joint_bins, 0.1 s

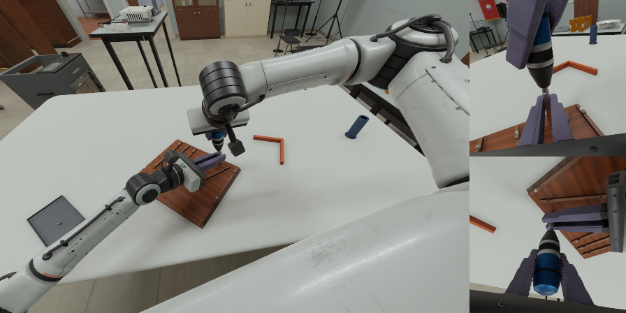R joints 100 31 -97 117 -116 85 -88, 508 -98 160, 55 -4 -83, 6 100 0, 37. L joints 38 28 -62 102 54 -26 171, 497 -100 65, 41 -85 -34, -90 -44 -1, 11. Torso joints 288. Base. Head -20 50. Camera 143 -26 492, 60 -22 -77, -34 -94 0

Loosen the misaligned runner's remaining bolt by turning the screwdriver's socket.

128 121 129 121 132 137 139 55 128 128 128 128 128 128 128 1 128 128 128 128 128 128
